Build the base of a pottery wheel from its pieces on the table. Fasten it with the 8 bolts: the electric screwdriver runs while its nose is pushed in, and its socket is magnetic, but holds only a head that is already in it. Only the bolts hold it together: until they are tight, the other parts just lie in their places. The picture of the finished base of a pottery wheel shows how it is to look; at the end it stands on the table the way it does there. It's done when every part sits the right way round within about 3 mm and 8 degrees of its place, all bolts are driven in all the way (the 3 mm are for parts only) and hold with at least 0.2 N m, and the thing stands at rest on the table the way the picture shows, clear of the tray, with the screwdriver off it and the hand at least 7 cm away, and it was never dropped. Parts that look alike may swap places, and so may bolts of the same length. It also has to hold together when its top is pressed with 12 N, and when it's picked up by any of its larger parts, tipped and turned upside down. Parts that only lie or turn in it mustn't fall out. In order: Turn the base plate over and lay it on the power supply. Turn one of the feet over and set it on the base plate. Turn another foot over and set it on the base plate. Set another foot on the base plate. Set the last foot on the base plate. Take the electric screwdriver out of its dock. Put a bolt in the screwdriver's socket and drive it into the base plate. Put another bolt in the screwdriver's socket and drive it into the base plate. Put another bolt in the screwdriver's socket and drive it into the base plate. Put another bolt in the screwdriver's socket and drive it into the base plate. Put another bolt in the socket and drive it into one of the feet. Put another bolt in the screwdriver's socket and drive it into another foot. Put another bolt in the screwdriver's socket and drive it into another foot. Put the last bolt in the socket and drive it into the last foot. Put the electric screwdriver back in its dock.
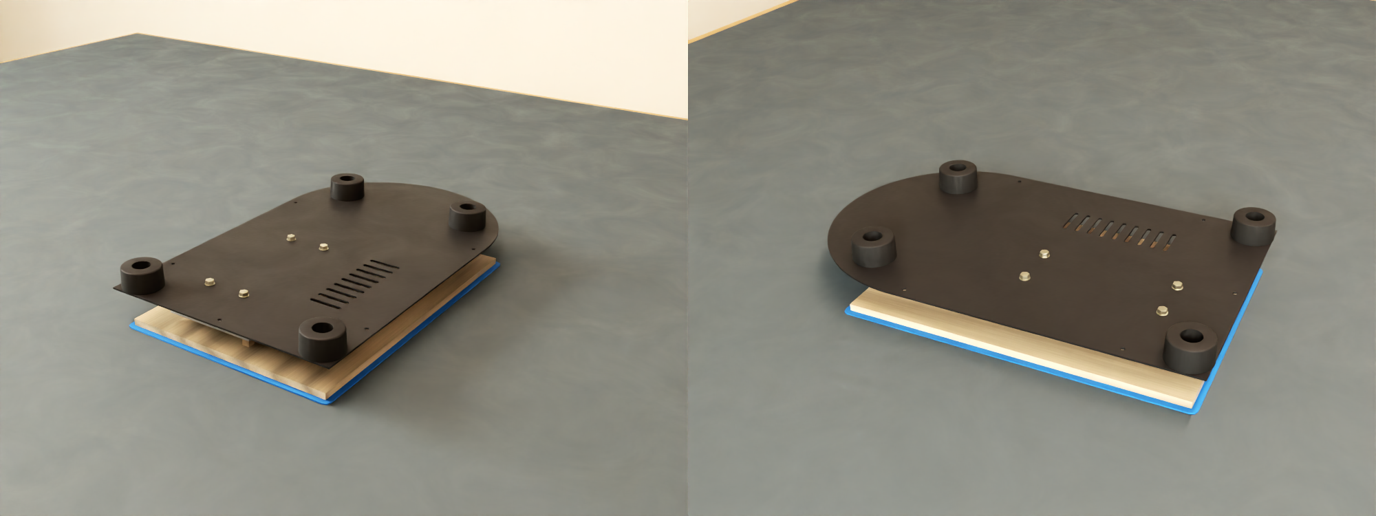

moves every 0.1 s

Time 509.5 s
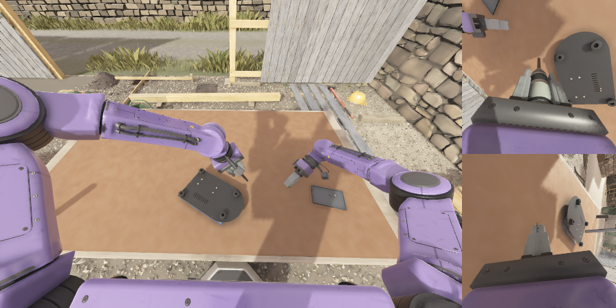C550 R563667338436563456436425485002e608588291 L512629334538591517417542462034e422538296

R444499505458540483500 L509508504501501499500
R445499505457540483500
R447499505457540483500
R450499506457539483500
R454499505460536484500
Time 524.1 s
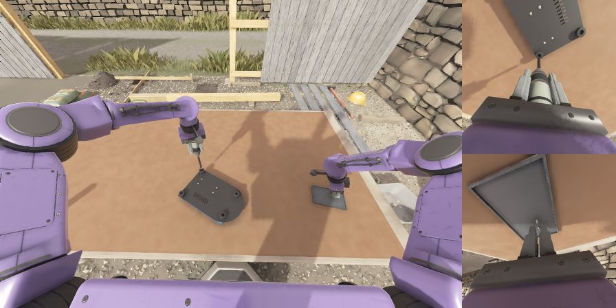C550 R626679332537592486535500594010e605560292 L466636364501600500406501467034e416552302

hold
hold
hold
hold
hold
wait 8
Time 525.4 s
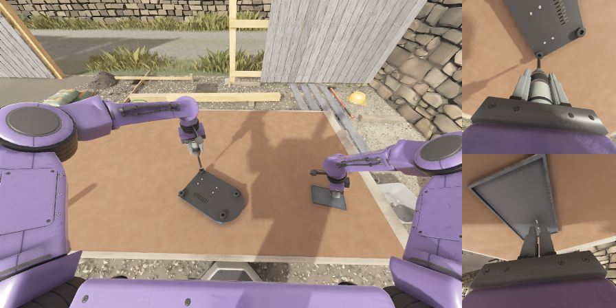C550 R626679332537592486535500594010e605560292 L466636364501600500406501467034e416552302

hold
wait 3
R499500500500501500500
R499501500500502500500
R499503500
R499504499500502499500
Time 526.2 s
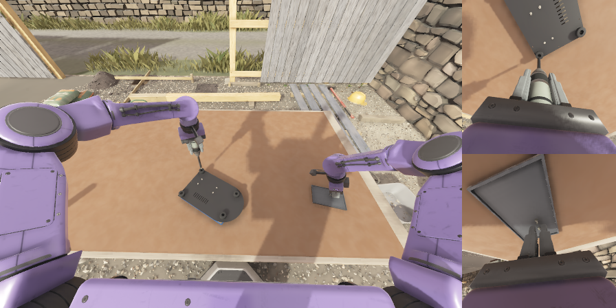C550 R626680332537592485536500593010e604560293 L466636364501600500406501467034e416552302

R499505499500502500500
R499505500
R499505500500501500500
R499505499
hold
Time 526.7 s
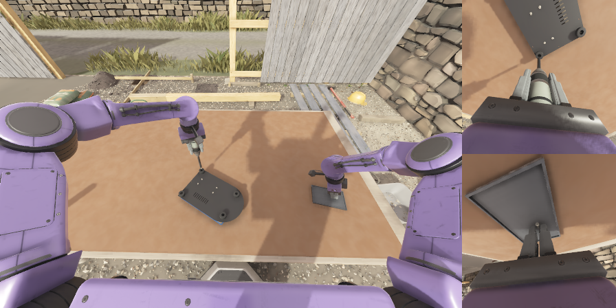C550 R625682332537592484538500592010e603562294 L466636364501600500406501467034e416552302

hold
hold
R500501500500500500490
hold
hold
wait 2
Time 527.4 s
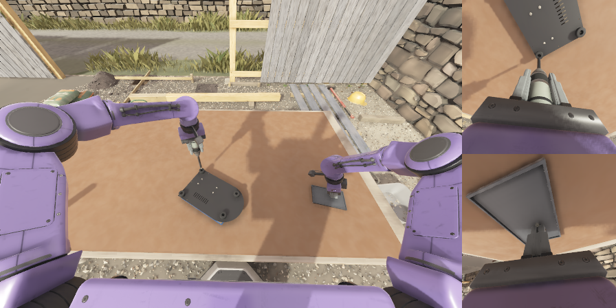C550 R625682332537591484538501592002e603562294 L466636364501600500406501467034e417552302

hold
hold
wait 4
R501501500
hold
hold
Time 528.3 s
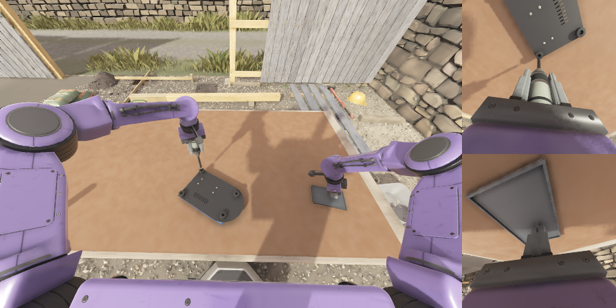C550 R625682332537592484538500592002e603562294 L466636364501600500406501467034e417552302

hold
hold
hold
hold
hold
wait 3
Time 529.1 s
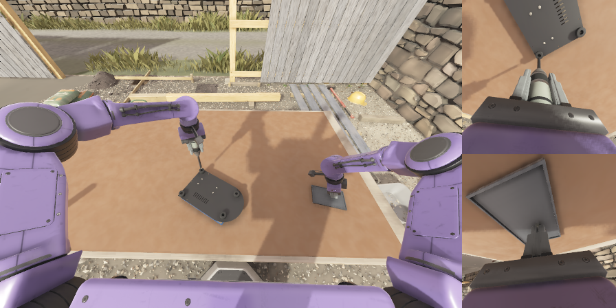C550 R625682332537592484538500592002e603562294 L466636364501600500406501467034e417552302

hold
hold
hold
hold
hold
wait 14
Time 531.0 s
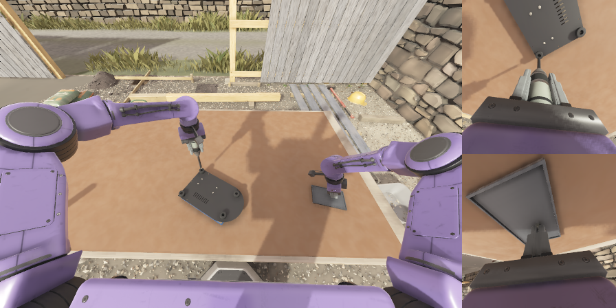C550 R625682332537592484538500592002e603562294 L466636364501600500406501467034e417552302

hold
L501499499
L501499498
L501500497
L501501496
L502502496
L502503497
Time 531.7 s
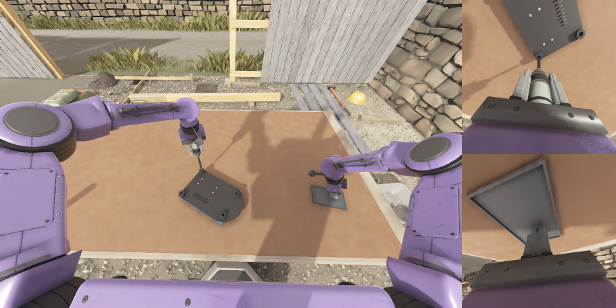C550 R625682332537592484538500592002e603562294 L466637362501600500406501467034e416552302

L502504498
L501505499
L501505499
L501505500
L501504500
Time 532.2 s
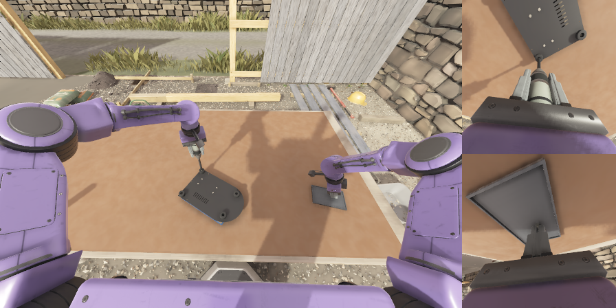C550 R625682332537592484538500592002e603562294 L467639362501600500406501467034e417552302

L500503500
L500502500
L500502500
L501503500
R500500500 L500499500
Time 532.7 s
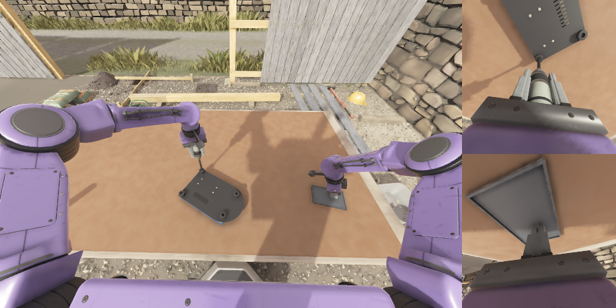C550 R625682333537592484538500592002e603562294 L467640362501600500406501467034e417553303

hold
L500499500
hold
hold
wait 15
L500497500
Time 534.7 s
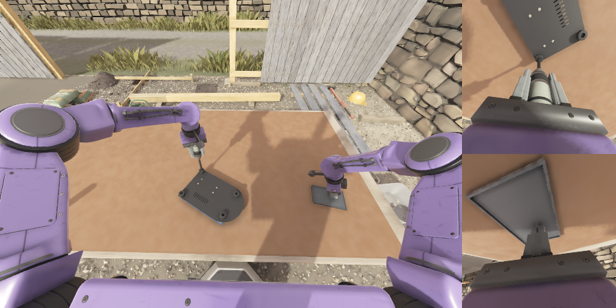C550 R625682332537591484538500592002e603562294 L467640362501600500406501467034e417553302

L500497499
hold
L499500499
L499501499
L500502499
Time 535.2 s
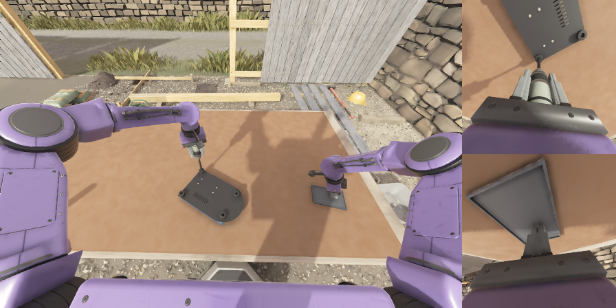C550 R625682332537591484538500592002e603562294 L466640362501600500406501467034e417552302

L500503499
L500499500
L500499500
hold
hold
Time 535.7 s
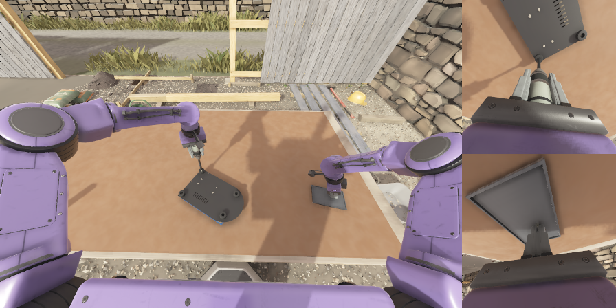C550 R625682332537591484538500592002e603562294 L466640362501600500406501467034e417552302

hold
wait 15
L500497500
hold
hold
L500500499
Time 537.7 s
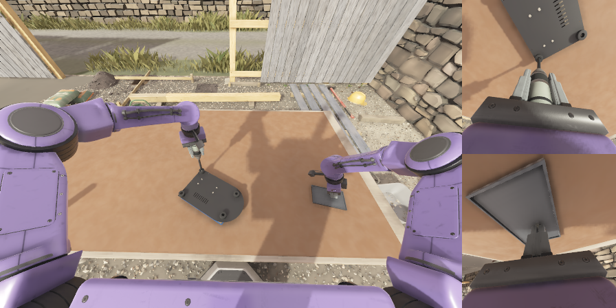C550 R625682332537591484538500592002e603562294 L466640362501600500406501467034e417552302

L500501499
L500503499
L500503500
L500499500
hold
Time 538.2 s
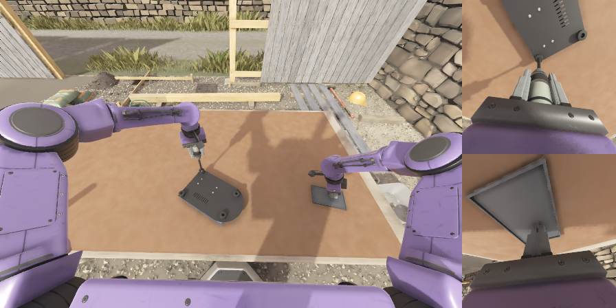C550 R625682333537592484538500592002e603562294 L466640362501600500406501467034e417552302

hold
hold
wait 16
L500498500
L500497500
hold
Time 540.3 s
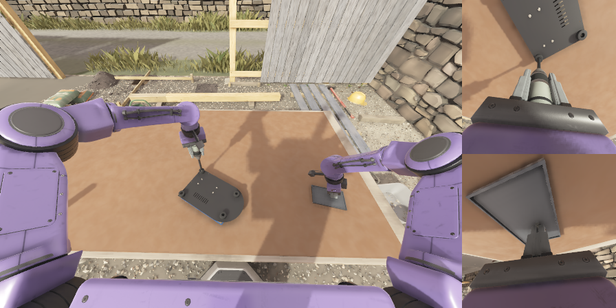C550 R625682332537591484538500592002e603562294 L466640362501600500406501467034e417552302

L500499499
L500501500
L500503500
L500504500
L500504500
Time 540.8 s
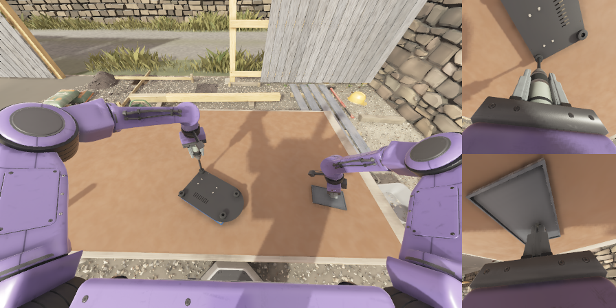C550 R625682332537591484538500592002e603562294 L466641362501600500406501467034e417552302

L500504500
L500504500
L500504500
L500499500
hold
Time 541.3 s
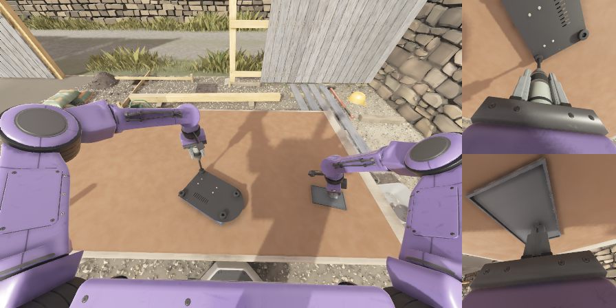C550 R625682333537592484538500592002e603562294 L466642362501600500406501467034e417553303

hold
hold
hold
L500499499
hold
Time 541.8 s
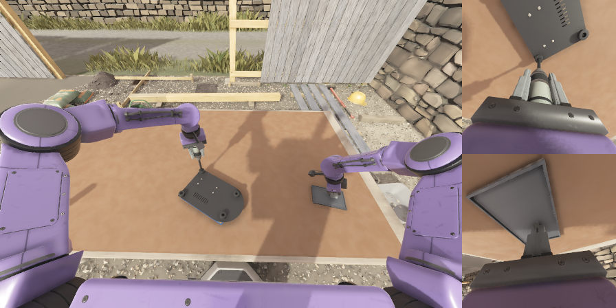C550 R625682332537592484538500592002e603562294 L466642362501600500406501467034e417553303

hold
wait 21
L500498500
L500497500
L500496500
hold
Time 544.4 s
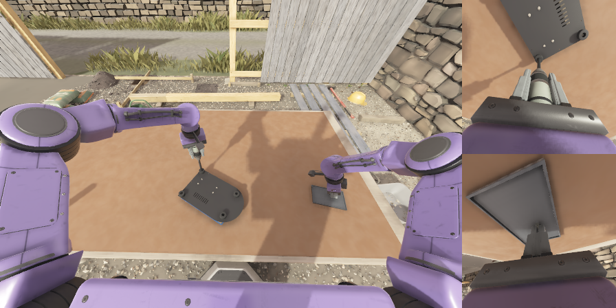C550 R625682332537591484538500592002e603562294 L466642362501600500406501467034e417553302

L500498500
hold
L500501500
L500502500
L500503499
L500504499
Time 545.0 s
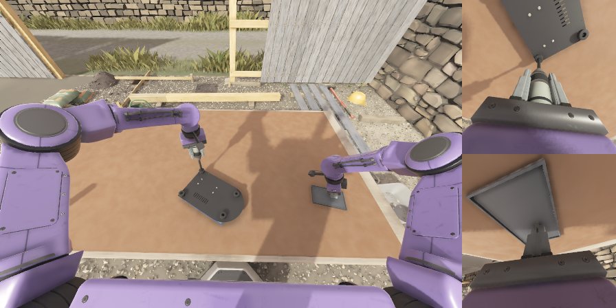C550 R625682332537591484538500592002e603562294 L466642362501600500406501467034e417553302

L500505499
L500499500
hold
hold
hold
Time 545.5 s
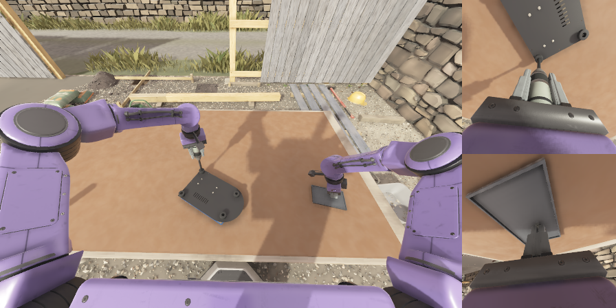C550 R625682332537591484538500592002e603562294 L466642362501600500406501467034e417553302

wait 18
L500498500
L500497500
hold
hold
hold
L500499499
L500501499
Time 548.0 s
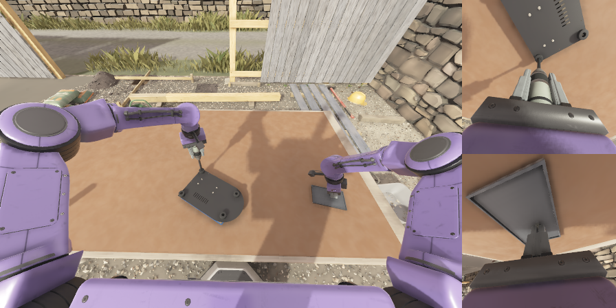C550 R625682332537591484538500592002e603562294 L466642362501600500406501467034e417552302

L500502499
L500504499
L500505500
L500499500
hold
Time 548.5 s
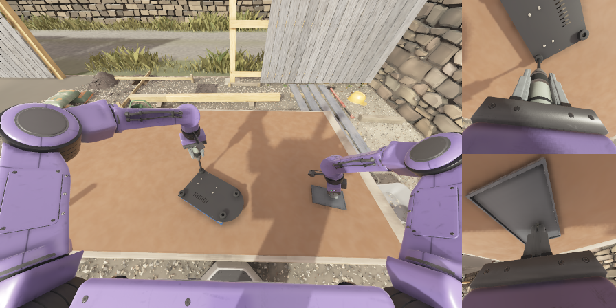C550 R625682333537592484538500592002e603562294 L466642362501600500406501467034e417553303

hold
hold
hold
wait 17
L500498499
L500497499
